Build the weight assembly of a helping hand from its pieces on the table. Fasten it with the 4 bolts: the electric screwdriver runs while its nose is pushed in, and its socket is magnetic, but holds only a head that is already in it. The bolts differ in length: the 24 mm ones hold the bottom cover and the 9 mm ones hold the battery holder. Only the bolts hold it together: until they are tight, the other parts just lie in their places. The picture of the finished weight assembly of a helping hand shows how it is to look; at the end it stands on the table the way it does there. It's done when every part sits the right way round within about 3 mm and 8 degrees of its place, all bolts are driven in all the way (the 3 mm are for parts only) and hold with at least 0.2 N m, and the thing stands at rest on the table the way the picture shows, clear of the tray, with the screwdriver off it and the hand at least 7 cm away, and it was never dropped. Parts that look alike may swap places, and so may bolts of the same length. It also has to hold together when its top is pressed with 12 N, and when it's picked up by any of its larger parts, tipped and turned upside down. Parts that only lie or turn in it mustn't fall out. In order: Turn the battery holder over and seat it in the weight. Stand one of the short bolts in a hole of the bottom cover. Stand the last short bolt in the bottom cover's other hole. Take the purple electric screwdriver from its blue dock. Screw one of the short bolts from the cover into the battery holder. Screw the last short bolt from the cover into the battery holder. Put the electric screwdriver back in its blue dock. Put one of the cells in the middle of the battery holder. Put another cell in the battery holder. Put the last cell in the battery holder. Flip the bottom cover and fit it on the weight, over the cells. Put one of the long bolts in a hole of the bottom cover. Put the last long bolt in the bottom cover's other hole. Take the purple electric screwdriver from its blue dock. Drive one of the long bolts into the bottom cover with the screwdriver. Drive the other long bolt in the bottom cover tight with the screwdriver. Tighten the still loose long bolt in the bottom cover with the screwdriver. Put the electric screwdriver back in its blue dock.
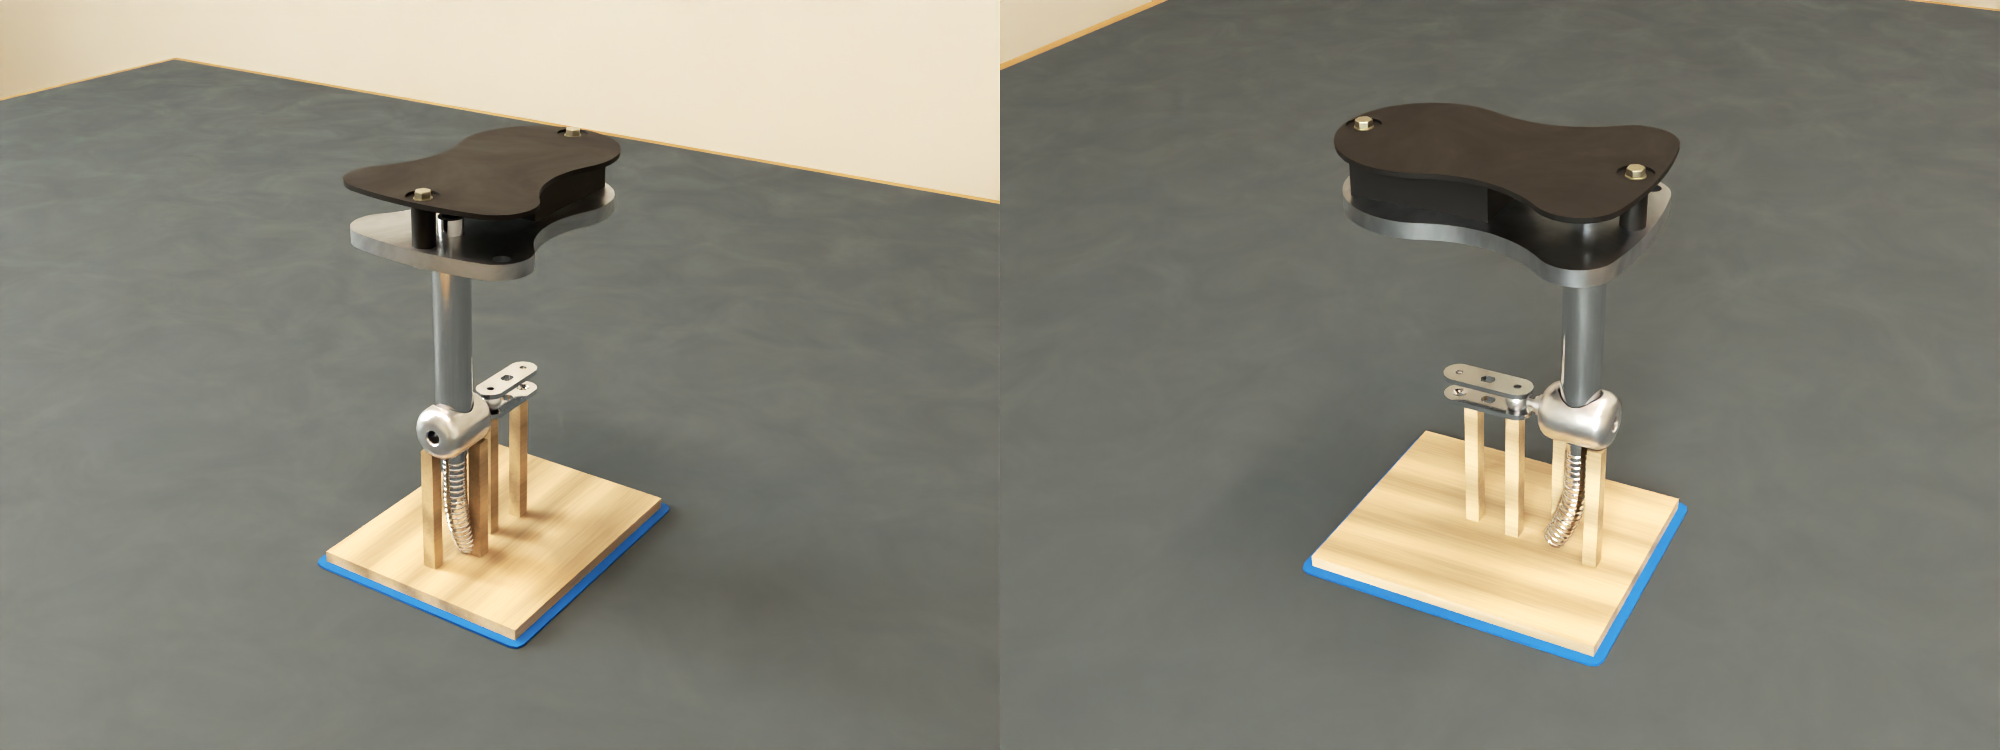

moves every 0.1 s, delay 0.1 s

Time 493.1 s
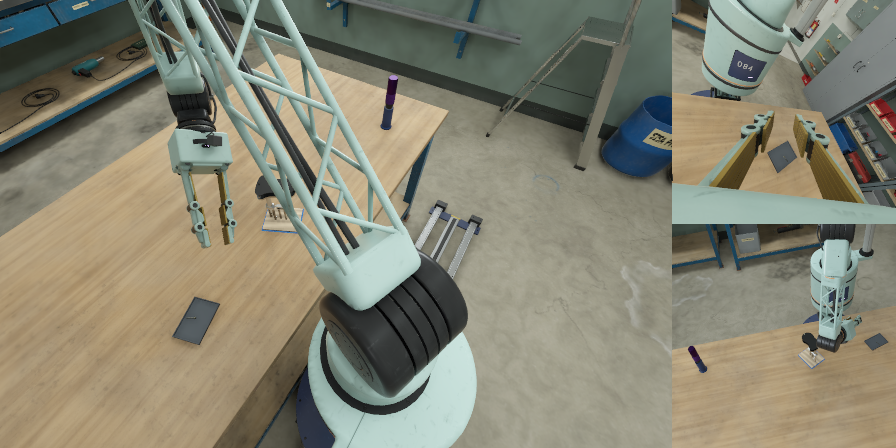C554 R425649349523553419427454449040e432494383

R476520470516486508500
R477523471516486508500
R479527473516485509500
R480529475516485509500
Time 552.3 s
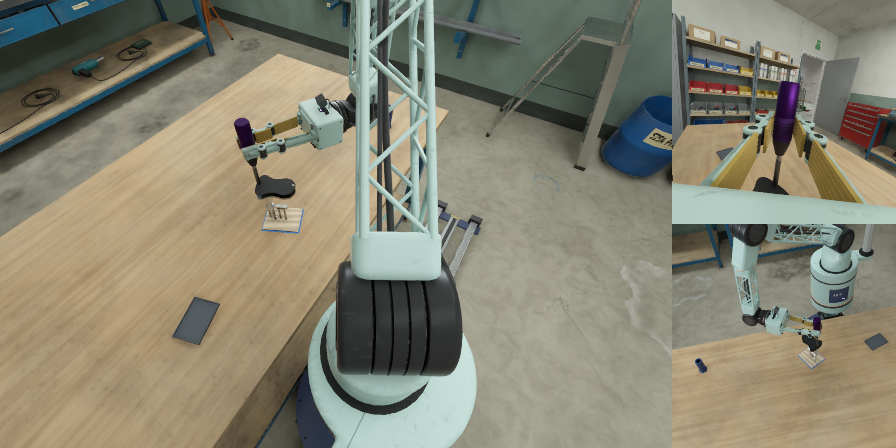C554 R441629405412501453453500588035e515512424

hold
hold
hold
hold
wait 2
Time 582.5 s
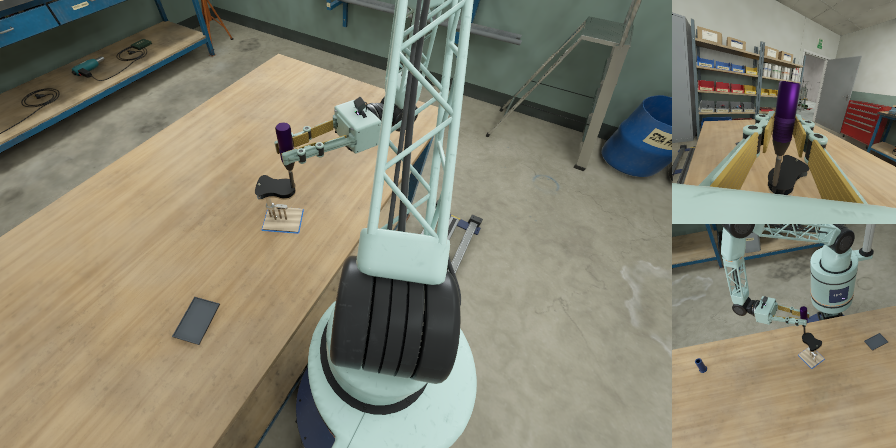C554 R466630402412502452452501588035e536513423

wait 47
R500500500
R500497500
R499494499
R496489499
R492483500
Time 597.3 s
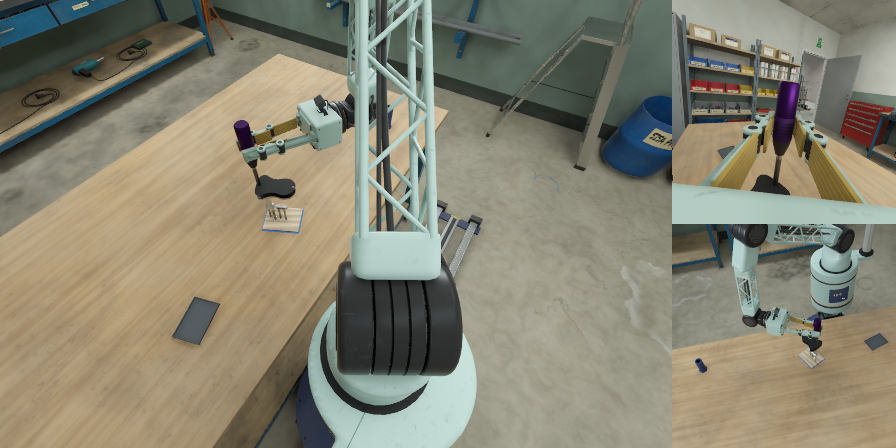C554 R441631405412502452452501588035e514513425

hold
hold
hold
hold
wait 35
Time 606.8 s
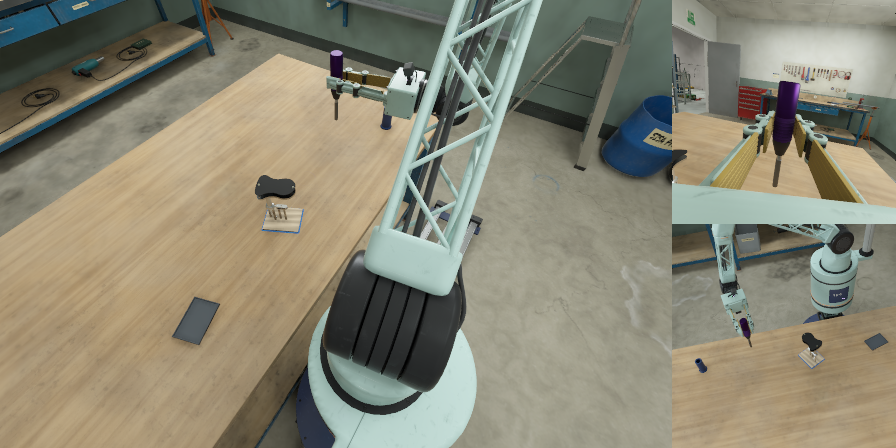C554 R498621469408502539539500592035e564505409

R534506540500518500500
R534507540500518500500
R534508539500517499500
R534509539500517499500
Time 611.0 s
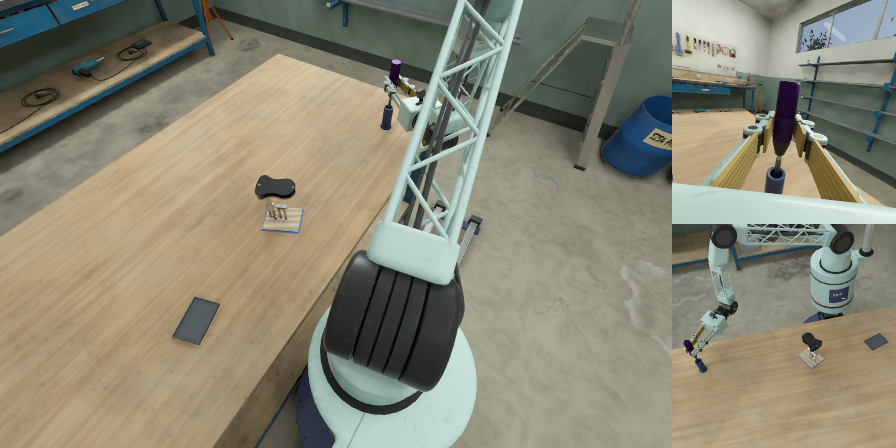C554 R548657526467501595595500533035e569539427

R499525500499501500500
R499519500
R500512499
R500508499
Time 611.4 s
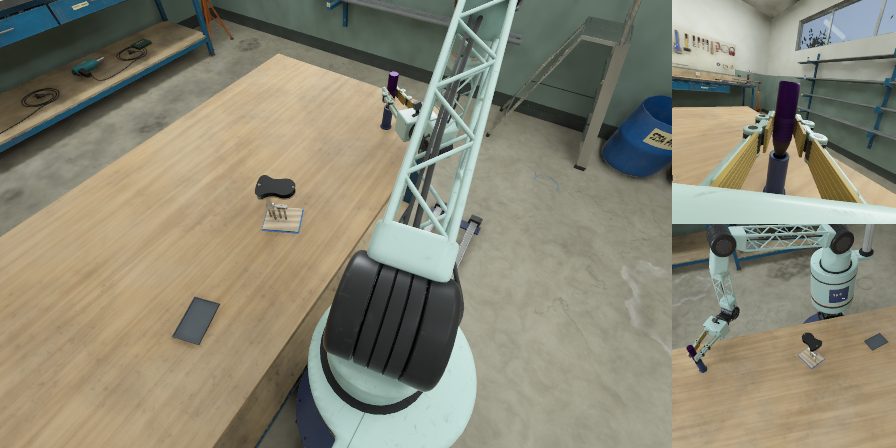C554 R548667526468502595595501532035e569549430

R500505499
R501504500
R501502500
hold
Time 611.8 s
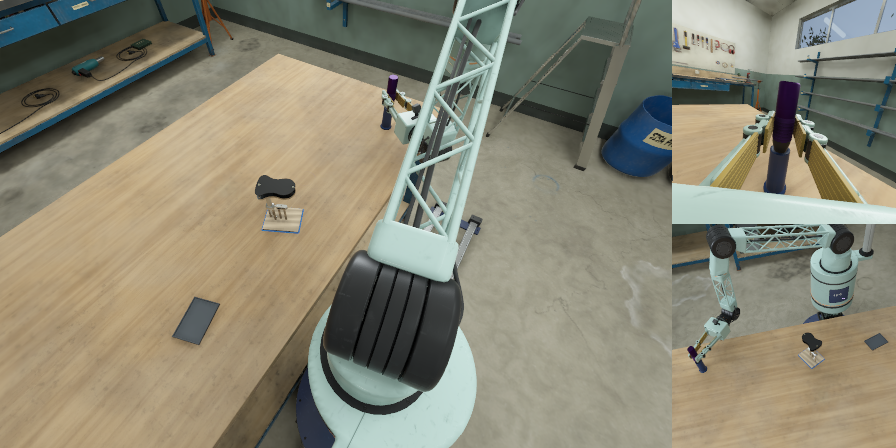C554 R548670526468502595595501532035e570551431

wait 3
R500500500500500499534
hold
hold
R500501500
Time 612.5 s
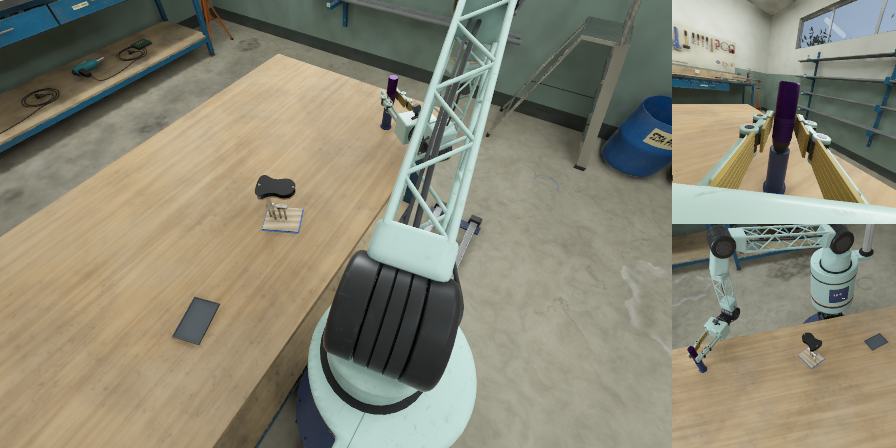C554 R548670526468502595595500532051e570551431

hold
hold
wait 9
R501500496
R503500490
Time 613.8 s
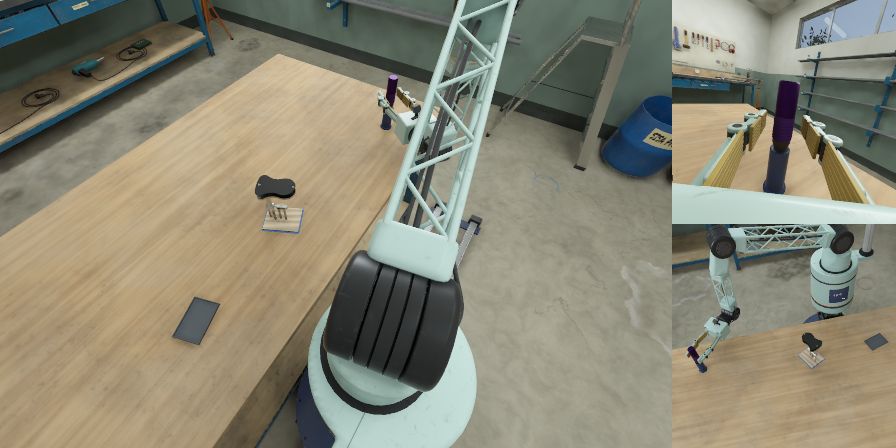C554 R548670525468502595595500532070e570551431

R506499482
R507498477
R507494478
R506491480501499501500
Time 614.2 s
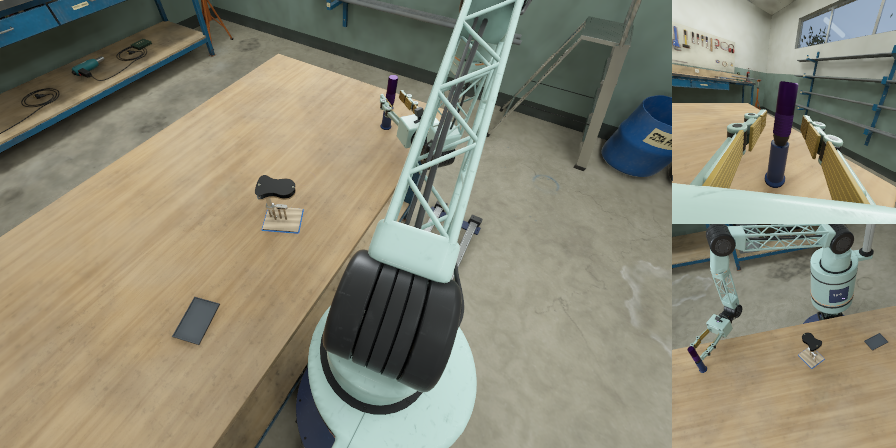C554 R550669519469503595595500531070e573550429

R505487486
R503486492
R501489498
hold
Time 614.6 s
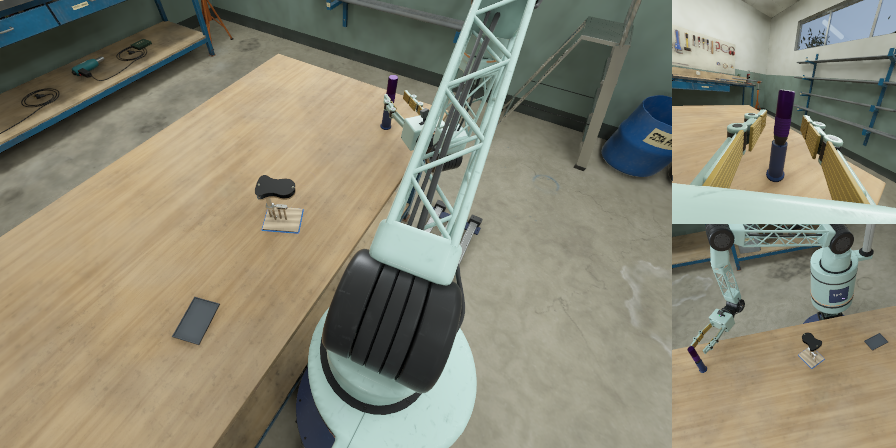C554 R552665513469502595595500531070e576546426

hold
R500500500
hold
hold
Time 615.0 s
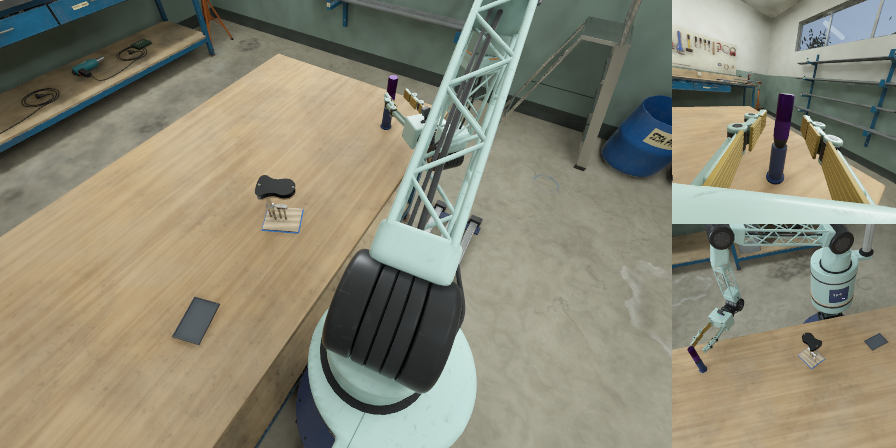C554 R553664513468502595595500532070e577545425

hold
hold
hold
hold
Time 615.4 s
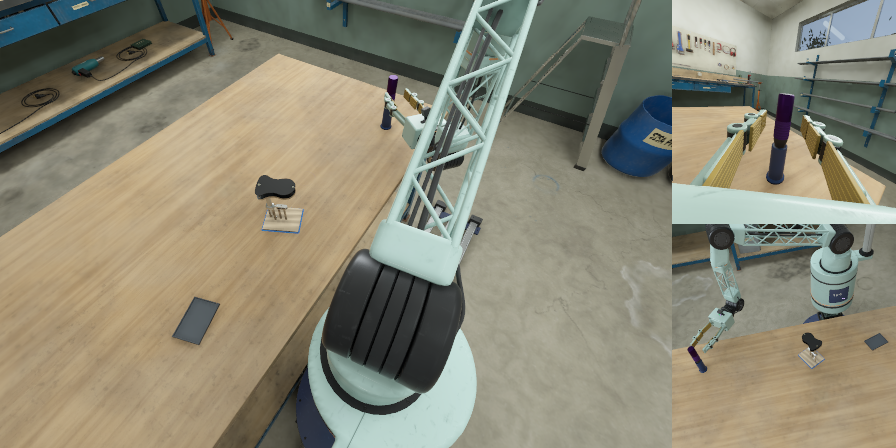C554 R553664513468502595595500532070e577545426

hold
hold
hold
hold
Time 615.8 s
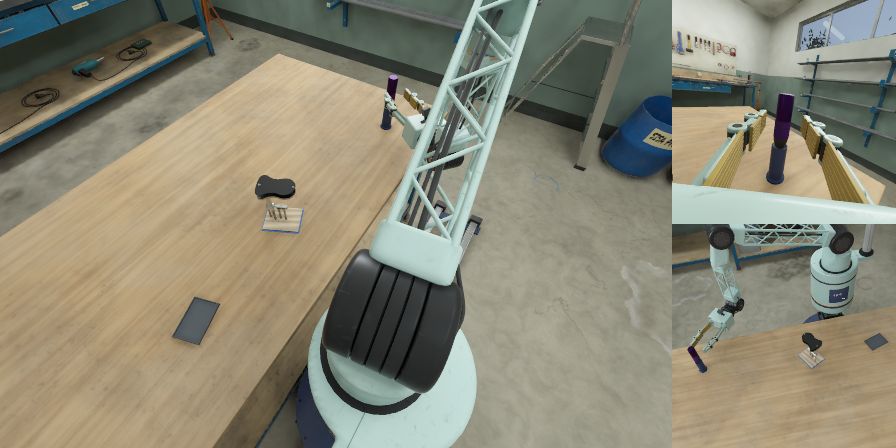C554 R553664513468502595595500532070e577545426

done
